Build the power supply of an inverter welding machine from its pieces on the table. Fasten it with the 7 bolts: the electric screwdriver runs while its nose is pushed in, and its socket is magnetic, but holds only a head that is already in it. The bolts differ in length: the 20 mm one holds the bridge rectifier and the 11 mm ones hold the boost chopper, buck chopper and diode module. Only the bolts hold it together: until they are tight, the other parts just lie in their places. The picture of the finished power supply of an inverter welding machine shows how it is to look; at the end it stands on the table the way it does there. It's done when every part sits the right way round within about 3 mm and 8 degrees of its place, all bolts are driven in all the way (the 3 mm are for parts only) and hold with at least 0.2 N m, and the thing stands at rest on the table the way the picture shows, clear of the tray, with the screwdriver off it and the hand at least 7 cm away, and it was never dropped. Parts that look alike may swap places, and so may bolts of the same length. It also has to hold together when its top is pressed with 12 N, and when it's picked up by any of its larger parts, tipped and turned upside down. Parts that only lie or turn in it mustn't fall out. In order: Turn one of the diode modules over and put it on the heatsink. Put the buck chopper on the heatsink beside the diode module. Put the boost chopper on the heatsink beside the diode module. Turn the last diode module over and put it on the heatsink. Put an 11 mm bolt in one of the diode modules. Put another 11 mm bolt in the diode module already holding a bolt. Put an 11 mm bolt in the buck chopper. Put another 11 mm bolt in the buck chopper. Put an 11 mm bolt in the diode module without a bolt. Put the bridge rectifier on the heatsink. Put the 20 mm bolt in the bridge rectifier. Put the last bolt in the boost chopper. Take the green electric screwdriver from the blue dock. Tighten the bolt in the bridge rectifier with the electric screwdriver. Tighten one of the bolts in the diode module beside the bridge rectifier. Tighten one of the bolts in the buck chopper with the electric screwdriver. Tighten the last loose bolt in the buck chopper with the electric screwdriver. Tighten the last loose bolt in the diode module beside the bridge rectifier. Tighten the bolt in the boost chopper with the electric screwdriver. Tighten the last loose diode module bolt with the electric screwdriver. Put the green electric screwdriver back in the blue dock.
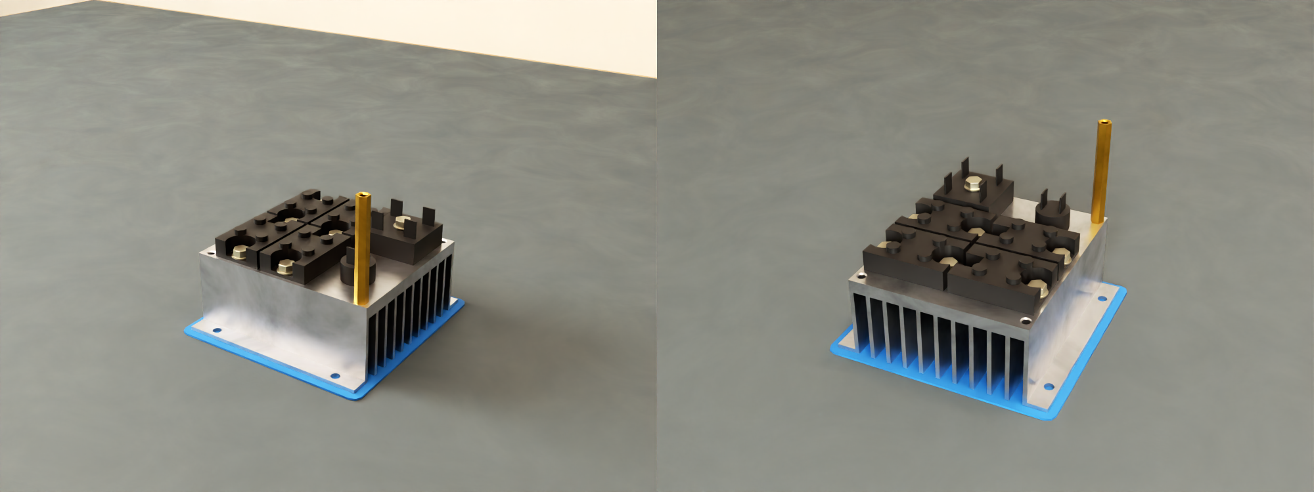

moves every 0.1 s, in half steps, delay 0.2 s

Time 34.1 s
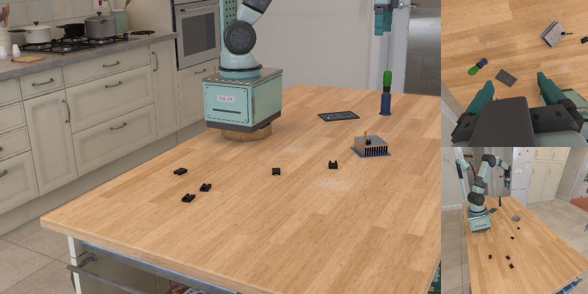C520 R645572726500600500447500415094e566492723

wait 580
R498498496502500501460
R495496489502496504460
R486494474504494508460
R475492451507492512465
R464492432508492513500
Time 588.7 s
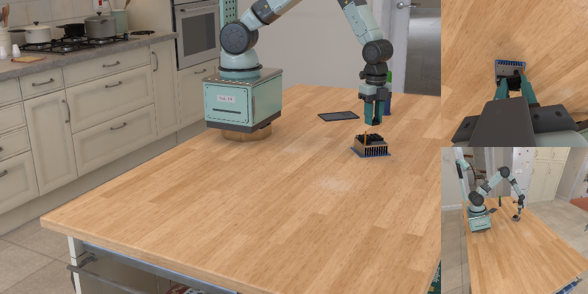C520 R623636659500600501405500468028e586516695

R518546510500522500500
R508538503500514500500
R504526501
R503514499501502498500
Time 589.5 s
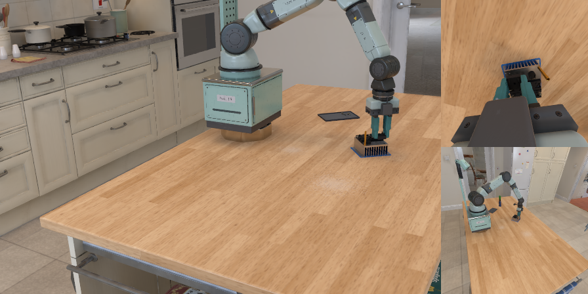C520 R629648662500600501401500489028e592525696

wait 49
R500502500
R500504500
R500510500
R500514500
R500516500
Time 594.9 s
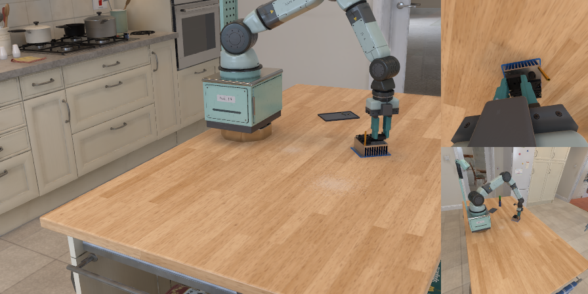C520 R629649662500600501401500489028e592526695

R500514500
R500512500
R500508500
R499506502499500502500
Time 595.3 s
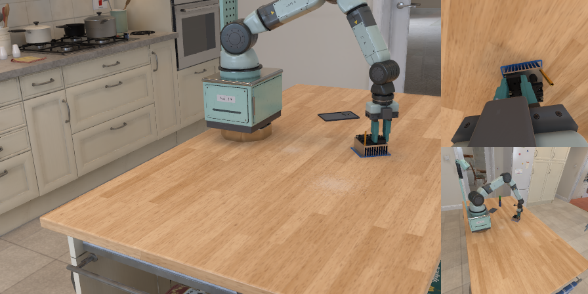C520 R629652661500600501401500489028e593528695

hold
hold
hold
hold
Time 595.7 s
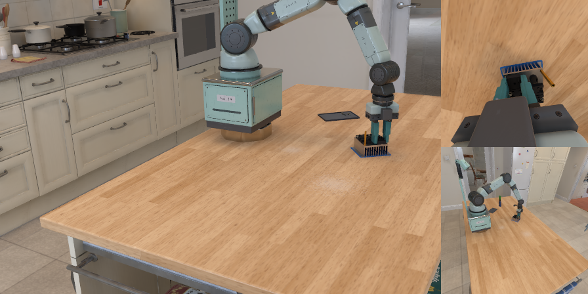C520 R629653661500600501401500489028e593529695

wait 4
R500500500
hold
hold
R500500500500500500515
R500500500500500500507
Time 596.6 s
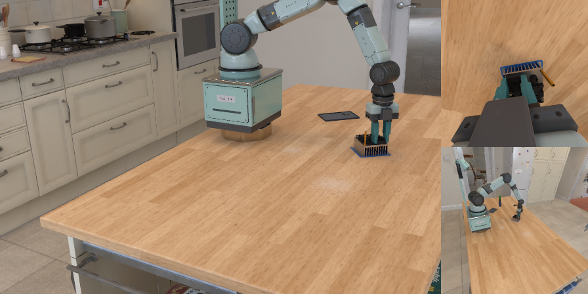C520 R629653661500600501401500489028e593529695

hold
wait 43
R499492502
R499482502
R499460504
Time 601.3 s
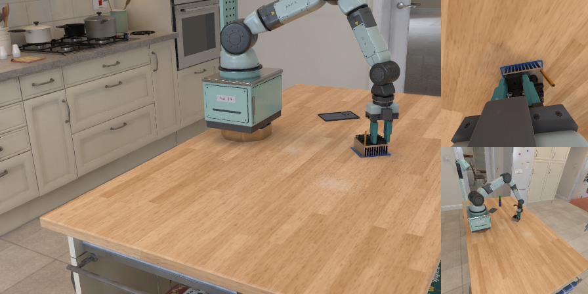C520 R629653662499600501401500489035e593528695

R502440508502498501500
R505422521503496499500e477448533
R507414536503496499479
R510414553502494501500
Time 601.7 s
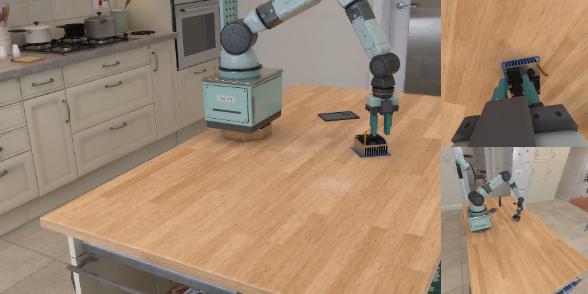C520 R629645663500600501401500488035e591523697

R512420564502494501500
R511432573502494501500
R511442583503494502500
R508454591503492502500
